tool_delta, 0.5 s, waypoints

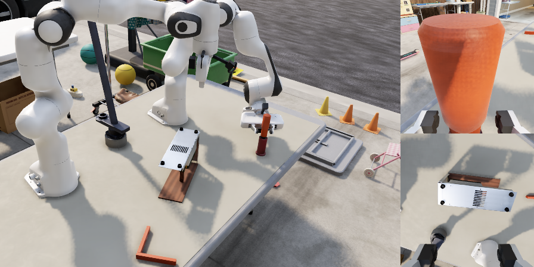R 44 563 1270, 0 100 0, -11 0 -99, 60. L 346 891 1476, 5 18 -98, -100 0 -5, 56. Camera 1012, 3 53 85, 100 -6 0

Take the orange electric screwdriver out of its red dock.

R500500500501500500500 L500500499500500500450
